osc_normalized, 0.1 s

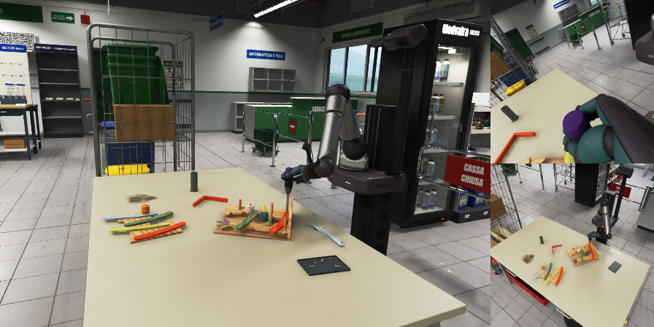R 485 56 198, 61 -63 -48, -72 -69 -1, 0, tips 17 43 121, 24 56 123, 6 57 124, -10 44 55, -22 42 51. Base. Camera 1220 1292 573, -40 -89 -22, -92 40 3

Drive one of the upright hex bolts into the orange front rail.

[0.000, 0.000, 0.000, 0.000, 0.000, 0.000, 1.00, 0.000, 0.000, 0.000, 0.000, 0.000, 0.000, 0.000, 0.000, 0.000, 0.000, 0.000, 0.000, 0.000, 0.000, 0.000, 0.000, 0.000, 0.000]
